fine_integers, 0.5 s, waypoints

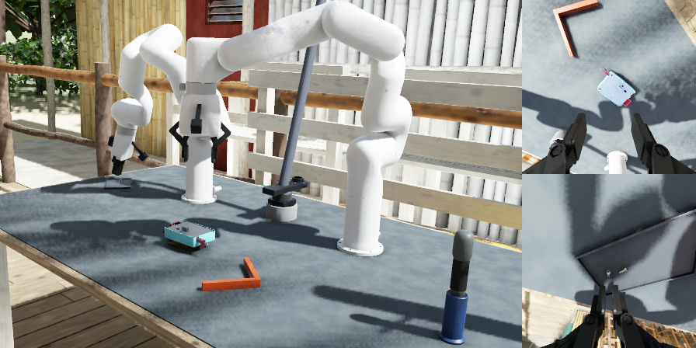R 125 -735 53, 12 -23 -97, 88 48 0, 9. L 405 49 266, 0 -1 -100, 67 -74 1, 60. Camera 1287 1016 518, -74 -64 -22, -66 75 4
12491,-73500,5317,14826,25067,-1957,899,40476,4905,26612,29221,11193,-44,6029

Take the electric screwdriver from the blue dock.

12504,-73498,5344,14820,25061,-1976,949,39112,21849,27016,24497,19646,8,6030
